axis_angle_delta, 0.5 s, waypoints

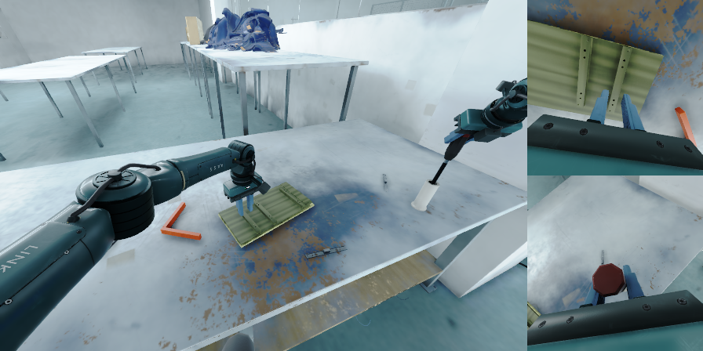R 605 -640 1025, 61 -21 -77, -33 -94 0, 30. L 593 2 813, 0 -1 -100, -49 87 0, 24. Base. Camera 117 -10 1279, 82 -8 -57, -10 -99 0

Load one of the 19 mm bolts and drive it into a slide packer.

right position: -3.1 9.4 4.0; rotation: -0.03 -0.01 1.00 9.1; gripper: 0.0
left position: 0.0 0.0 2.8; rotation: -0.98 0.16 0.10 0.2; gripper: 3.0
base: 0.0 0.0 0.0
